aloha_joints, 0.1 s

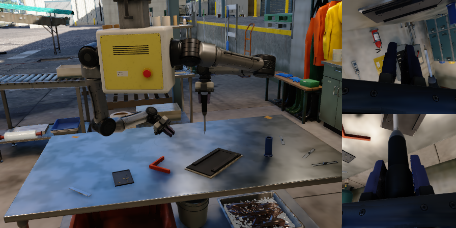R joints 57 66 -79 137 81 -91 71, 283 -266 346, -25 1 -97, 0 -100 0, 35. L joints 5 4 -34 89 63 -80 68, 312 -69 145, -32 -78 -54, 71 -57 41, 11. Torso joints 542. Base. Camera -1382 -432 819, 93 20 -31, 19 -98 -5
[0.080, 0.077, -0.598, 1.552, 1.097, -1.398, 1.183, 0.12, 0.987, 1.148, -1.376, 2.397, 1.408, -1.591, 1.234, 0.37, 0.542, 0.000, 0.000, 0.000]

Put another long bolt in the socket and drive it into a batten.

[0.024, 0.134, -0.651, 1.680, 0.977, -1.362, 1.180, 0.12, 0.978, 1.177, -1.378, 2.408, 1.402, -1.582, 1.218, 0.00, 0.542, 0.000, 0.000, 0.000]
